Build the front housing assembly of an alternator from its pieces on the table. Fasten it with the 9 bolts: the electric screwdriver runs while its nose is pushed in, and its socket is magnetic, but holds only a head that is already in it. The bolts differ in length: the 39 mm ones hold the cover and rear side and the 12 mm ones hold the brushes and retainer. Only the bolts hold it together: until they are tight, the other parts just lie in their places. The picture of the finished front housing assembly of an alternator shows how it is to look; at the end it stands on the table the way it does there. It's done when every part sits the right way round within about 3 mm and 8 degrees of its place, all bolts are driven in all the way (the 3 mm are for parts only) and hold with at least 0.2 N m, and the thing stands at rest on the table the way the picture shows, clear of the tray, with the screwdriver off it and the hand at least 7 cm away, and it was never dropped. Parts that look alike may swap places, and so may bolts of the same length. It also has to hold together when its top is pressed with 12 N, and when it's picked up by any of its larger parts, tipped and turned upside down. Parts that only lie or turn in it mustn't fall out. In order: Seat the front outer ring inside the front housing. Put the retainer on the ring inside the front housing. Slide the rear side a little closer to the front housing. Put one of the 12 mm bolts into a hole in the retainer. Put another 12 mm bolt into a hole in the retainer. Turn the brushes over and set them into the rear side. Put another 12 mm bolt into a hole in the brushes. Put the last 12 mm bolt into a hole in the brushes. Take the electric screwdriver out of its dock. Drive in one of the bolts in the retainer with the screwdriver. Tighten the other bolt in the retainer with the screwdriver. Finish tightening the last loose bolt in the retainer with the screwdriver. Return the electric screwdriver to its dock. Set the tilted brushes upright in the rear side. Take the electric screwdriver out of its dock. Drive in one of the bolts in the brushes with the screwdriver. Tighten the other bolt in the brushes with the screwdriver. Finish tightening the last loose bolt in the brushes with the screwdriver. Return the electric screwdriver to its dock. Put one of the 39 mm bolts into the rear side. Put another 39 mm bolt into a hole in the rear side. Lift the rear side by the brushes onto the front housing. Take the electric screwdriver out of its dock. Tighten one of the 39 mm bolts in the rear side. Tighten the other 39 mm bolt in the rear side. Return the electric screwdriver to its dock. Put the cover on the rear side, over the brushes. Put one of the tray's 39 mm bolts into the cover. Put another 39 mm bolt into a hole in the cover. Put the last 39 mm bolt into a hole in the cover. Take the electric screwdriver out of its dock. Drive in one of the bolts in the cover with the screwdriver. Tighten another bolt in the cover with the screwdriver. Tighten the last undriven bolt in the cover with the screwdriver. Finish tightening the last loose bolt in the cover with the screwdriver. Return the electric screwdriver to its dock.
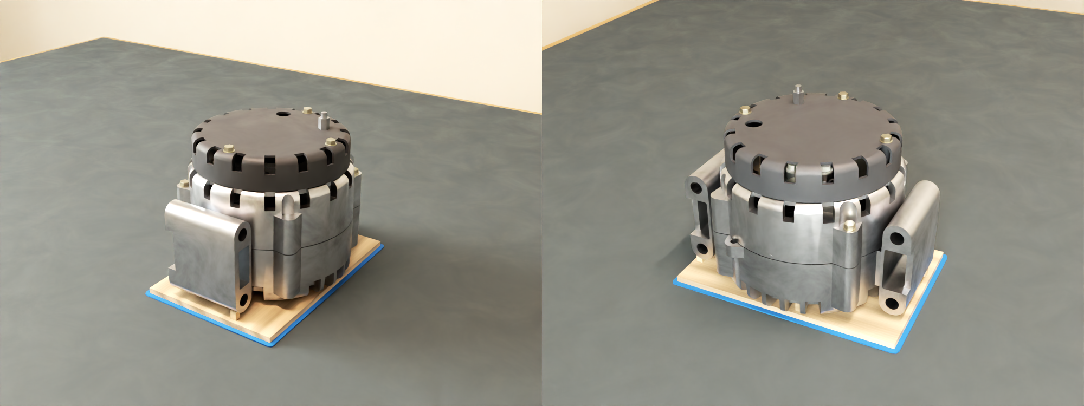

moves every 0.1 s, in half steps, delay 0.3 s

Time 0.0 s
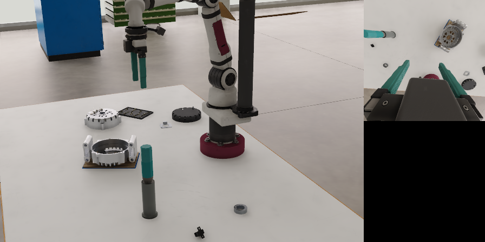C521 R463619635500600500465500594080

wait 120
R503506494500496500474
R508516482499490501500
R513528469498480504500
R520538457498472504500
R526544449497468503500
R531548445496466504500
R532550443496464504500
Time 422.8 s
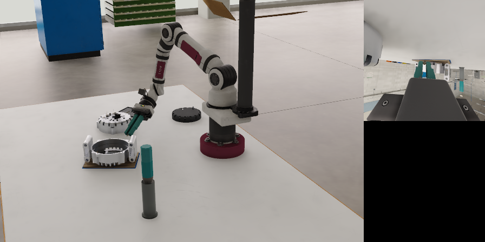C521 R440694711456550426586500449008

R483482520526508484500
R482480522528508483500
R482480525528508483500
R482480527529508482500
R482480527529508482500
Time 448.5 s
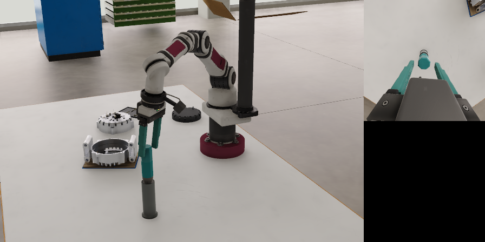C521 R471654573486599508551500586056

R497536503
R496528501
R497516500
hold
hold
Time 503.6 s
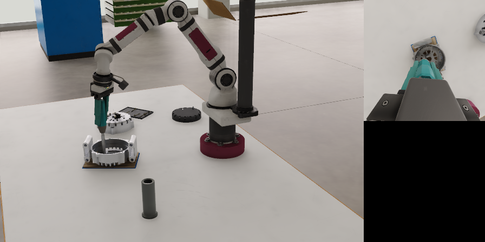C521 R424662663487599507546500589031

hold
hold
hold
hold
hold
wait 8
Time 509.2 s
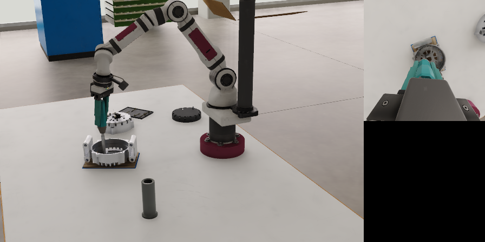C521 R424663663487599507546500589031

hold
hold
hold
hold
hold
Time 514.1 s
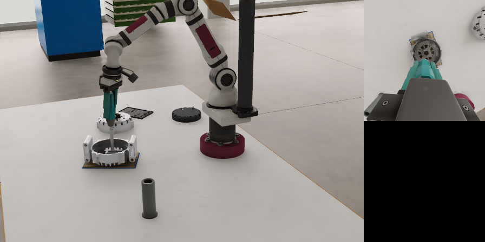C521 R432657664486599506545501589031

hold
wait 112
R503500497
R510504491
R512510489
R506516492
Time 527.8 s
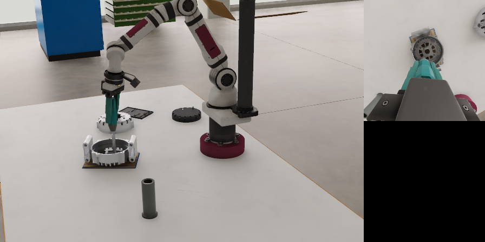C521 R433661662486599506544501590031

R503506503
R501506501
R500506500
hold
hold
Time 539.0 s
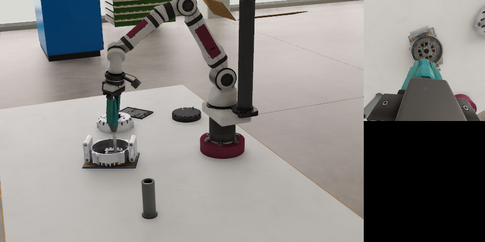C521 R434662663487599506544500590031

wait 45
R500504500
hold
R500506500
hold
hold
hold
hold
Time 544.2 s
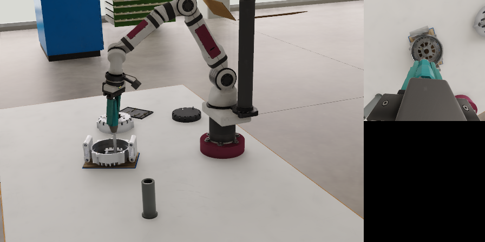C521 R434662663486599506544500590031

hold
hold
hold
hold
hold
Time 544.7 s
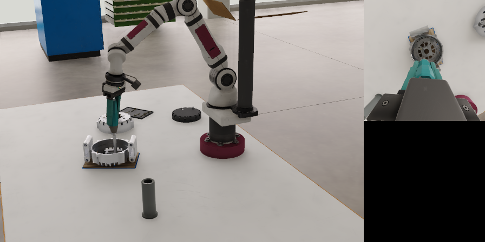C521 R434662663486599506544500590031

hold
R500506500
hold
R500506500
hold
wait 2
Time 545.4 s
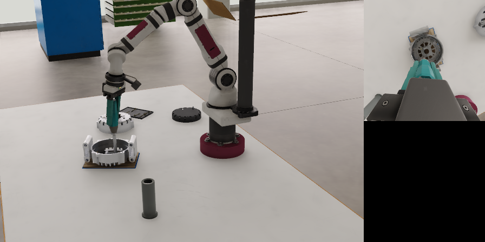C521 R434662663486599506544500590031

hold
hold
hold
hold
hold
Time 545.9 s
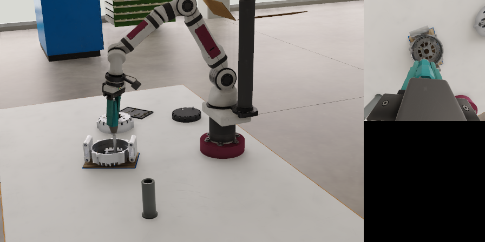C521 R434663663486599506544500590031

hold
hold
hold
hold
hold
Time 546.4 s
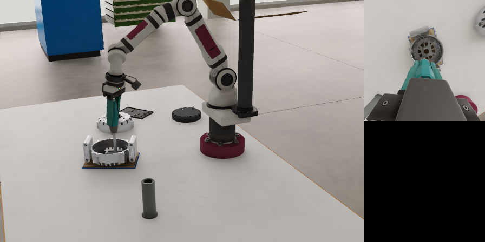C521 R434663663486599506544500590031

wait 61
R500506500
R500508500
R500510500
hold
R500508500
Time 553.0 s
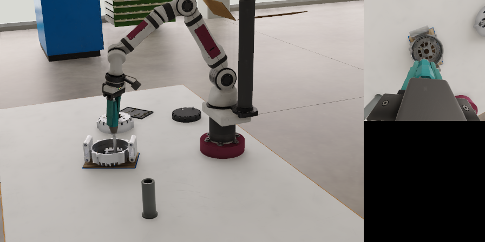C521 R434663663486599506544500590031

R500508500
R500510500
hold
hold
R500510500
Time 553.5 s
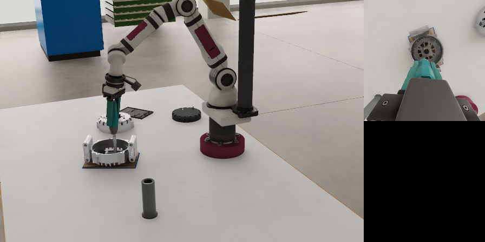C521 R434664663486599506544500590031

hold
R500510500
hold
R500512500
hold
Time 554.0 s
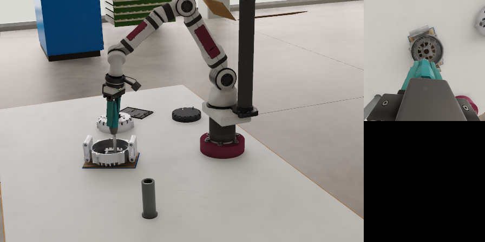C521 R434664663486599506544500590031

hold
R500510500
hold
hold
hold
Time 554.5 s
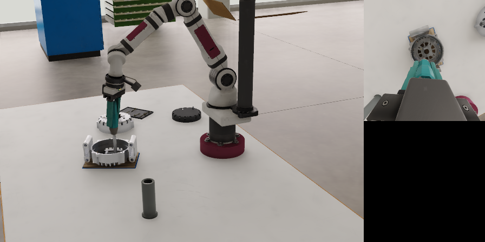C521 R434664663486599506543500590031

R500512500
hold
hold
hold
hold
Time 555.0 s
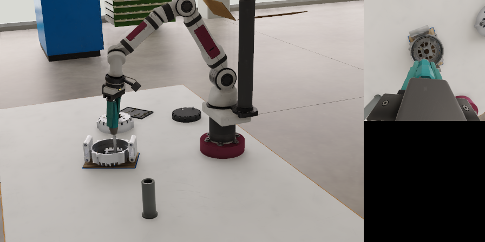C521 R434664663486599507544500590031

hold
hold
hold
hold
hold
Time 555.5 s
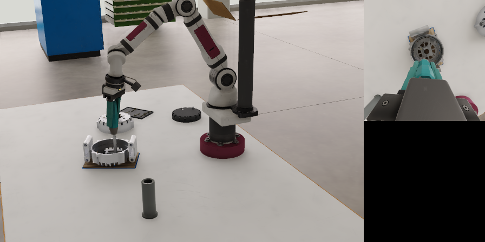C521 R434664663486599507544500590031

hold
hold
hold
hold
hold
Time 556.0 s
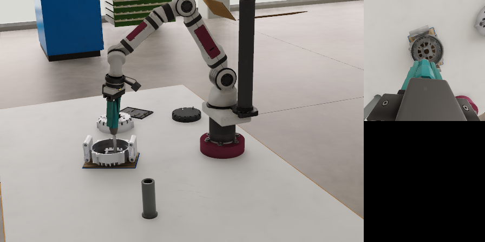C521 R434664663486599507544500590031

hold
hold
hold
hold
hold
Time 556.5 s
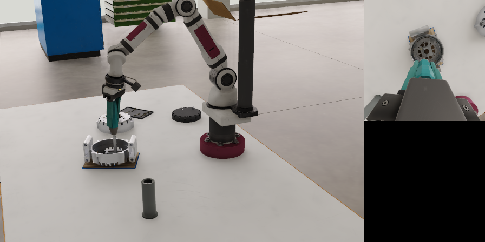C521 R434664663486599507544500590031

hold
hold
hold
hold
hold
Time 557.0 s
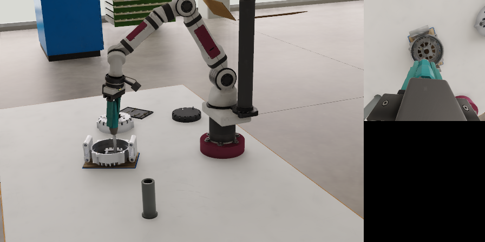C521 R434664663486599507544500590031

hold
hold
hold
hold
hold
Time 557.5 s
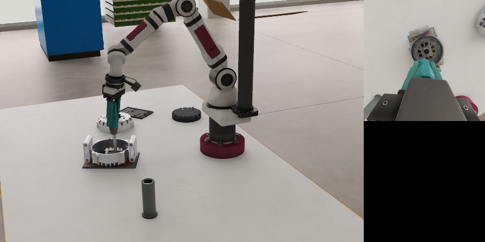C521 R434664663486599507544500590031

hold
hold
hold
hold
hold
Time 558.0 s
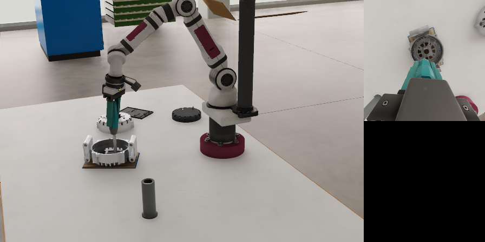C521 R434664663486599507544500590031

hold
hold
hold
hold
hold
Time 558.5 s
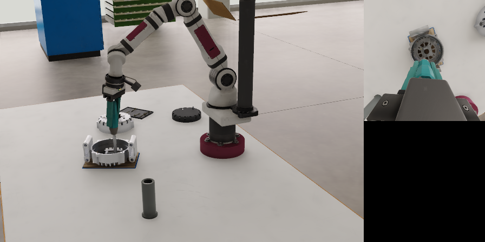C521 R434664663486599507544500590031

hold
hold
hold
hold
hold
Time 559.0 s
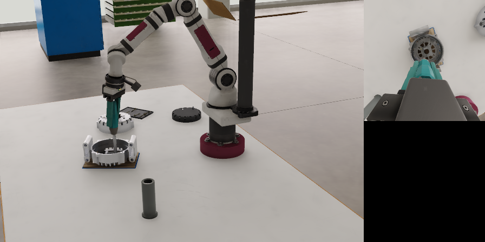C521 R434664663486599507544500590031

hold
hold
hold
hold
hold
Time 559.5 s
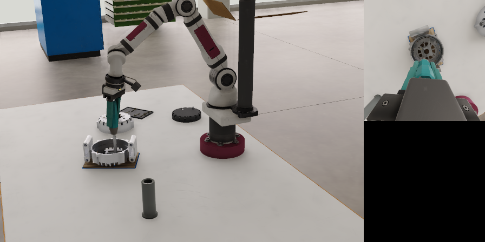C521 R434664663486599507544500590031

hold
hold
hold
hold
hold
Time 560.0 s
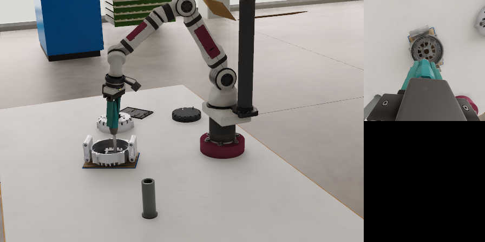C521 R434664663486599507544500590031

hold
hold
hold
hold
hold
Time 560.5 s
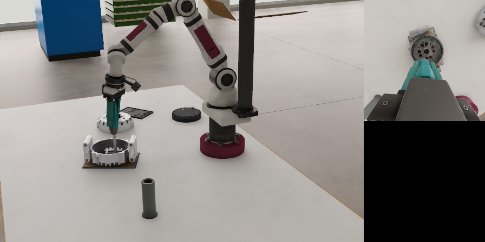C521 R434664663486599507544500590031

hold
hold
hold
R499496501
R499468501
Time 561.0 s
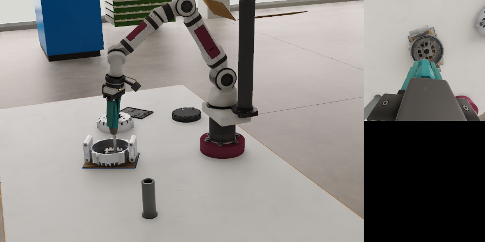C521 R434664663486599507544500590031

R491452502
R477460502500502500500
R463482501
R456498502500502500500
R457506504500504503500
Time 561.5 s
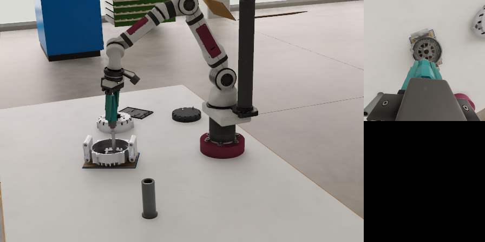C521 R432656663487599506545500590031

R467506503
R480502502
hold
R499500501500500500500
hold
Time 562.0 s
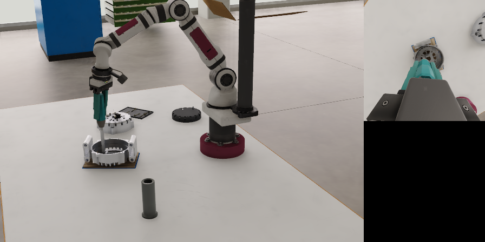C521 R422657664486599507546501589031

R500498500
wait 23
R504502496
R510508493
R509514495
R504514499
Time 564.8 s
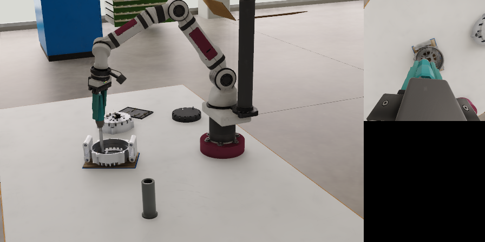C521 R422658664486599507546501589031

R501512499
R500508500
R499506501
R499504501
R500506500
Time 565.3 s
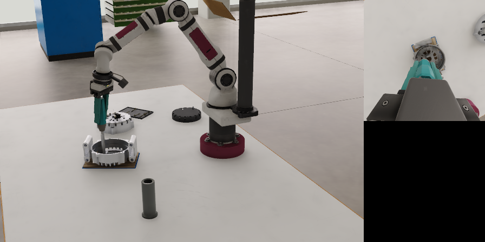C521 R423661663486599507546500589031

R501508499
hold
R500508500
hold
R501508499
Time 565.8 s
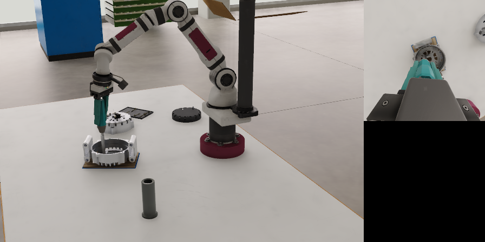C521 R423662663486599507546500589031

R501508499
hold
hold
hold
hold
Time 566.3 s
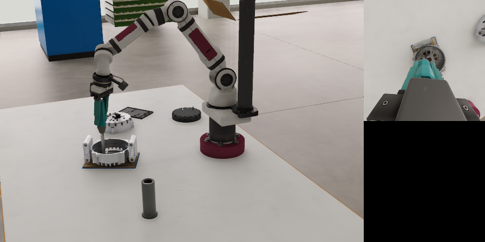C521 R423663663486599508546500589031

hold
hold
R501510499
hold
hold
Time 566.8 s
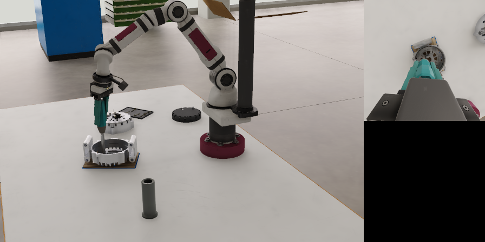C521 R423663663486599508546500589031

hold
R499510501
hold
R501512499
hold
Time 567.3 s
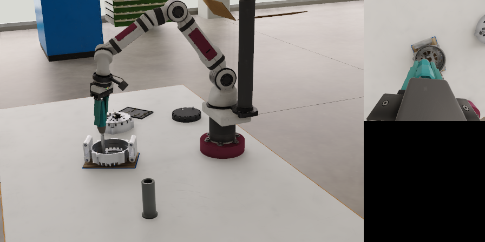C521 R423663663486599507546500589031

hold
R497510500
hold
R499506499
R499508499
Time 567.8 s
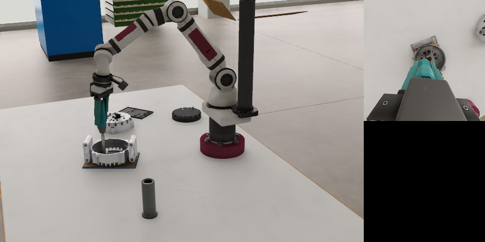C521 R423663663487599507546500589031

R500510500
hold
hold
R499508499
hold
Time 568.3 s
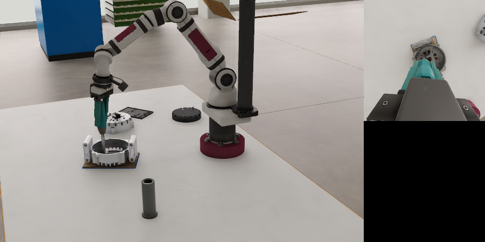C521 R424664663487599507546500589031

hold
hold
hold
hold
R499508501
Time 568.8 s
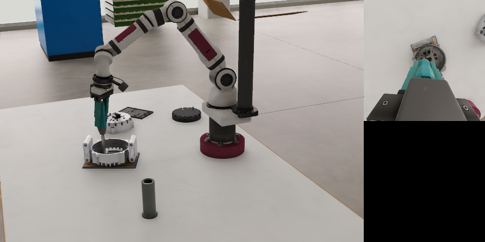C521 R423664663487599507546500589031

R499510501
hold
hold
R499512499
hold
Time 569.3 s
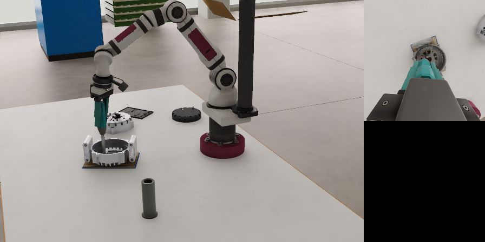C521 R423664663487599507546500589031

hold
hold
hold
hold
hold
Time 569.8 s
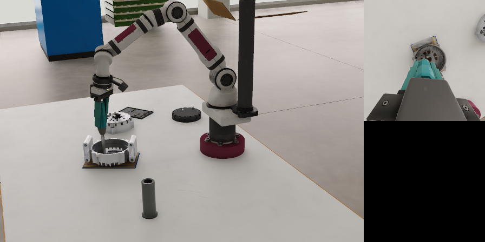C521 R423664663487599507546500589031

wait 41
R499510501
R500488500
R499458499
R494442508
R490440525
R482454549
R478468574500502500500
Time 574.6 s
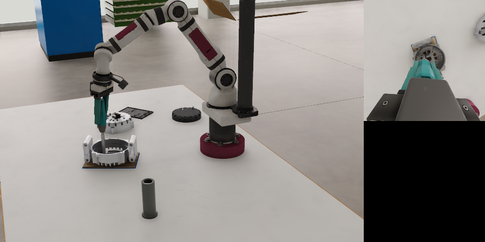C521 R423657664486599507546501589031

R480474588
R481476593501502501500
R484480593
R487482596503502500500
R492486599
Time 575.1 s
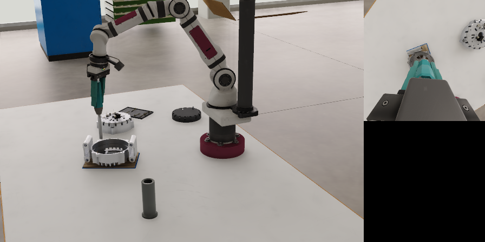C521 R418648683486599506547501588031

R495490599503502500500
R500494598
R505498598501502501500
R511500598501504501500
R517504596
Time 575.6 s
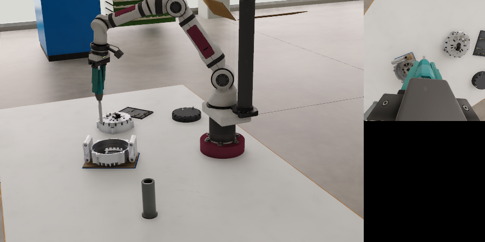C521 R417645707487599506548501587031

R521508594501502499500
R522510593501502499500
R523508587
R520510579
R517510560503502500500
